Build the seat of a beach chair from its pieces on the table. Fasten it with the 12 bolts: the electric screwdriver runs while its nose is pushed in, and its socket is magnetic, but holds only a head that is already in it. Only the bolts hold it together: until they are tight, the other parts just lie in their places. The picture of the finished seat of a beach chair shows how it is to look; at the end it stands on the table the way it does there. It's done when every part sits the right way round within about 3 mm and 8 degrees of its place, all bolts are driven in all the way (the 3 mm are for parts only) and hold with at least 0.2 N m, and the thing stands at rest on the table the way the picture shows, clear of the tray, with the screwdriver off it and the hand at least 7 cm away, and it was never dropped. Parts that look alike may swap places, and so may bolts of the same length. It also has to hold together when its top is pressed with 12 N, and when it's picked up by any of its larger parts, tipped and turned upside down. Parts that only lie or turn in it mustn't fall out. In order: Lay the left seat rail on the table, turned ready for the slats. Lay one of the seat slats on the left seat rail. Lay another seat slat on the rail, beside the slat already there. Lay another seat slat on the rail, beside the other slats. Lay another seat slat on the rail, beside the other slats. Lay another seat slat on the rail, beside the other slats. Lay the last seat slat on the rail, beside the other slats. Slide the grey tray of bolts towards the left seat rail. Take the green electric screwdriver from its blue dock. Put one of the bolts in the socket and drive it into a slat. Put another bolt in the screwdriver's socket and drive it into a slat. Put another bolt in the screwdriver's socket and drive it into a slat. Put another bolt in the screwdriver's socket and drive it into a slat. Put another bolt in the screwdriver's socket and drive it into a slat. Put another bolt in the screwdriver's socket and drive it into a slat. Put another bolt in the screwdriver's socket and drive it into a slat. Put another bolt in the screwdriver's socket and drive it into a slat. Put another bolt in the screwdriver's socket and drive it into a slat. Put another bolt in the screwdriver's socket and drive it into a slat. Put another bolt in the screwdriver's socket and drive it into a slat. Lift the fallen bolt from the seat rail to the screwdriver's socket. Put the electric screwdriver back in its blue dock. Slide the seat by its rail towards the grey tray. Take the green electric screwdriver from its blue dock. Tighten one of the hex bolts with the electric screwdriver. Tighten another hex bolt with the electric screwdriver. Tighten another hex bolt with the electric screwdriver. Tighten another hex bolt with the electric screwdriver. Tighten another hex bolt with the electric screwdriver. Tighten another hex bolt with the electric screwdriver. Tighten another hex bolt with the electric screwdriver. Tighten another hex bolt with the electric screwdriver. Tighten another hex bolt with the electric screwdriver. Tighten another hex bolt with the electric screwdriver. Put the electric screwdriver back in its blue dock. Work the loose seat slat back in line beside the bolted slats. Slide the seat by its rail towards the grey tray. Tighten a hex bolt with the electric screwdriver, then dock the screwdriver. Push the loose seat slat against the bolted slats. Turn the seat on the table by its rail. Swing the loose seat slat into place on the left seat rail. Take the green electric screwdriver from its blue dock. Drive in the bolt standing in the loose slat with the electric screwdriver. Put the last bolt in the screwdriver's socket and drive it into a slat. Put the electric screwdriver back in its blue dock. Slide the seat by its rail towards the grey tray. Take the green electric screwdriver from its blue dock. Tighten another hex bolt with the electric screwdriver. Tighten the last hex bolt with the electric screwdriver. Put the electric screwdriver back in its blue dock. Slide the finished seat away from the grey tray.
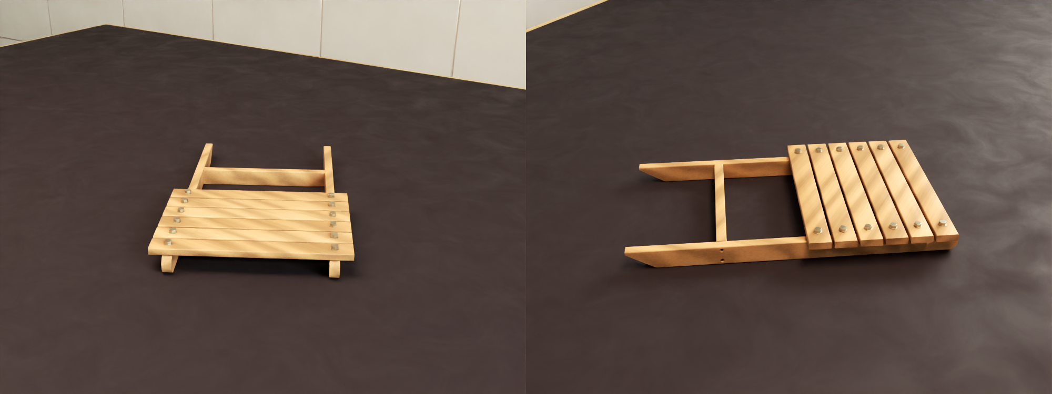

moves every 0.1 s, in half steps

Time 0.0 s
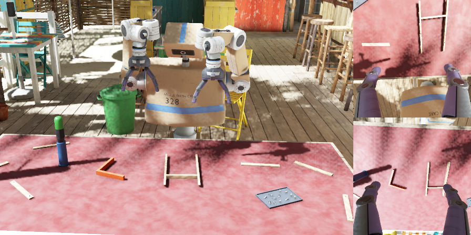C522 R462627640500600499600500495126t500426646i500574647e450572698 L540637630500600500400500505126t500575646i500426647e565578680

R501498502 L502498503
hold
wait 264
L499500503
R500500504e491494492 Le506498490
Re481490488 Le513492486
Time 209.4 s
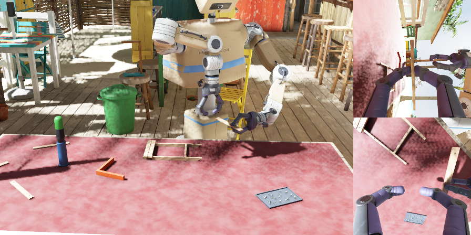C522 R537654633500600500584500555027t500478630i500521630e487564628 L565672642417500445500400500000t500510644i500493643e635636727

B491478460
B488471449
B485466439
B483461429
B481458424
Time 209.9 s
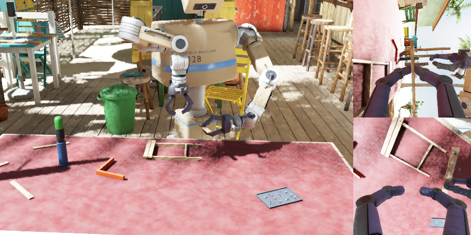C522 R499654634500600499593500538027t500478630i500521630e449563639 L528672638407500462500400500000t500510644i500493643e615636707

B480456422
B480457422
B480456421
B481459425
B483463433
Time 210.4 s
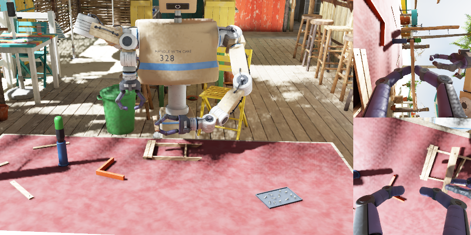C522 R446654648501600499599499510027t500478630i500521630e400563667 L475672644401500489500400500000t500510644i500493643e578636687

B486468443
B489473453
B492480464
B495487476
B498494490
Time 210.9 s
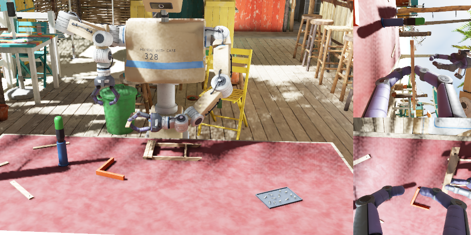C522 R420654662500600499600500495027t500478630i500521630e378563688 L448672653400500505500400500000t500510644i500493643e556636680

hold
hold
hold
hold
hold
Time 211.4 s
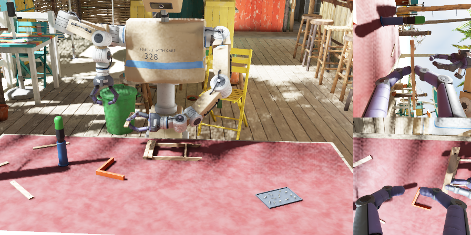C522 R419654662500600499600500494027t500478630i500521630e376564688 L447672654400500505500400500000t500510644i500493643e555636680

hold
hold
hold
hold
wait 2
L504498502503500498500
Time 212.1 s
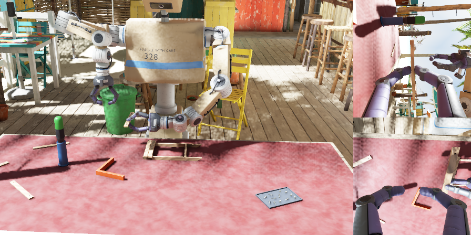C522 R419654662500600499600500494027t500478630i500521630e377564688 L447672654400500505500400500000t500510644i500493643e555636680

L512500505515500494500
L519504505531498489500
L529506506552496482500
L534508506567494473500
L536508507579490468500
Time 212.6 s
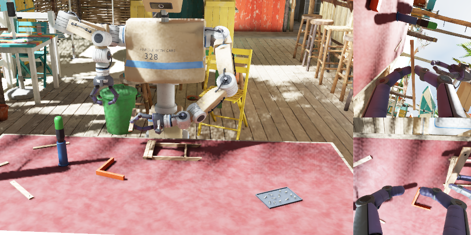C522 R419654662500600499600500494027t500478630i500521630e377564688 L451674655401509505490404472000t500510644i500493643e563632677

L534508506585486467500
L531506505585480467500
L527506507584476465500
L527506507581470465500
L526508506581466465500
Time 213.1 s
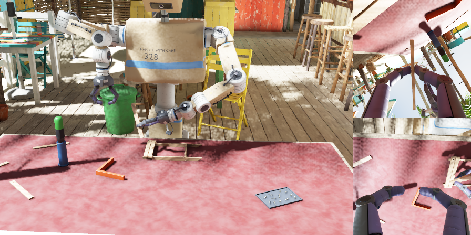C522 R419654662500600499600500494027t500478630i500521630e377564688 L460677656407538504481462410000t500510644i500494643e572627675

L525508507579462466500
L524508505576458468500
L524506505573454467500e496482489
L525508504573450467500
L525508507569446467500
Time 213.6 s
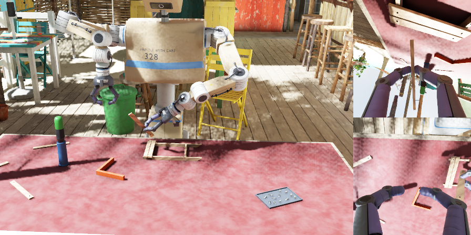C522 R419654662500600499600500494027t500478630i500521630e377564688 L466681656421561504519530406000t500510644i500494643e573624673

L525508507564442467500
L525510507562438467500
L525512507558436469500
L527514507555434468500
L528516509549436469500
